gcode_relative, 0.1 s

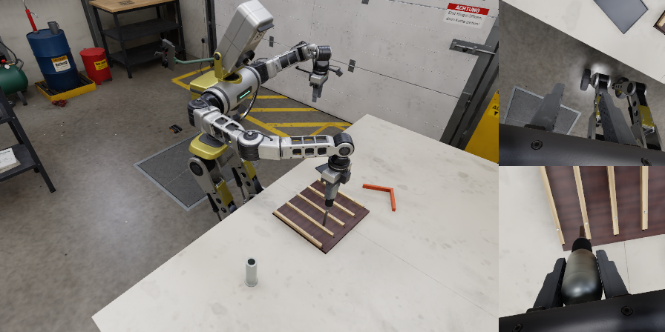R 597 -195 228, -1 0 -100, 23 97 0, 36. L 331 291 320, 0 1 -100, 1 -100 -1, 44. Base. Camera 769 -1037 1011, -40 66 -63, 85 52 0

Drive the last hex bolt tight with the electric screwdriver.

T1 G91 G1 X-1.9 Y-15.0 Z-0.1 A0.0 B0.0 C-0.6 S25.5
